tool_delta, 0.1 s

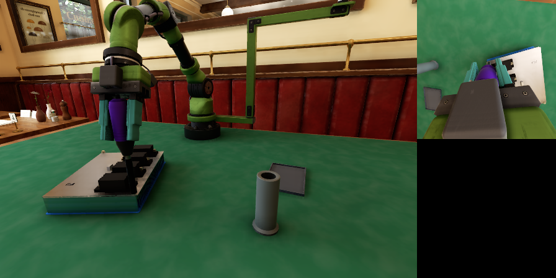R -170 106 369, -5 93 -37, -99 0 13, 41. Camera 283, -1 31 95, 100 4 0

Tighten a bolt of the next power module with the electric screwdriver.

R500500500500500500461
